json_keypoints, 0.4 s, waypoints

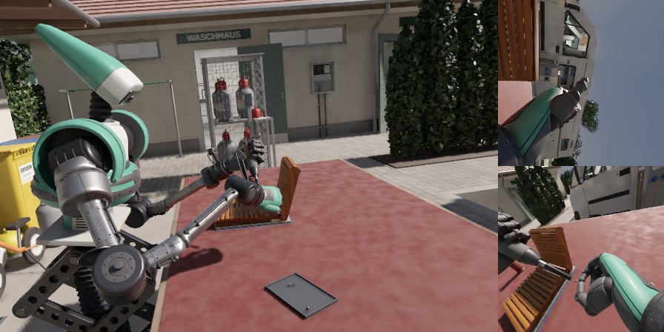R 506 -59 133, -14 80 -58, 99 12 -8, 0, tips 18 41 106, 19 53 108, 7 45 62, -10 43 56, -22 42 51. L 513 50 319, 28 -61 74, -96 -23 17, 0, tips 67 -95 79, 22 -48 81, 5 -45 80, -12 -42 78, -30 -50 80. Base. Camera 358 -1040 481, 12 97 -22, 99 -14 -9
{"right": {"points": [522.2, -155.7, 202.0, 495.6, -60.4, 133.4, 515.4, -58.1, 131.9], "thumb": [17.7, 40.9, 106.1], "index": [19.0, 52.8, 107.6], "middle": [6.8, 45.0, 62.4], "ring": [-9.8, 42.7, 55.9], "little": [-22.1, 41.7, 50.8]}, "left": {"points": [478.7, 123.0, 230.2, 503.1, 47.3, 320.7, 522.3, 51.9, 317.2], "thumb": [66.5, -94.6, 79.3], "index": [21.7, -48.0, 80.8], "middle": [4.7, -44.8, 79.7], "ring": [-11.6, -42.5, 78.4], "little": [-29.5, -50.0, 79.6]}, "base": [0.0, 0.0, 0.000]}

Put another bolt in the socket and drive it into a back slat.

{"right": {"points": [493.3, -155.1, 203.1, 497.2, -57.4, 132.7, 517.4, -58.6, 135.2], "thumb": [20.9, 58.5, 93.8], "index": [22.7, 36.9, 96.0], "middle": [6.8, 44.2, 63.2], "ring": [-9.9, 42.9, 55.8], "little": [-21.8, 41.7, 50.7]}, "left": {"points": [478.5, 122.6, 231.0, 502.9, 47.0, 321.5, 522.1, 51.7, 317.9], "thumb": [65.2, -95.5, 78.9], "index": [21.8, -48.1, 77.3], "middle": [4.8, -45.7, 76.3], "ring": [-11.6, -42.4, 75.2], "little": [-29.4, -49.9, 79.0]}, "base": [0.0, -0.1, 0.000]}
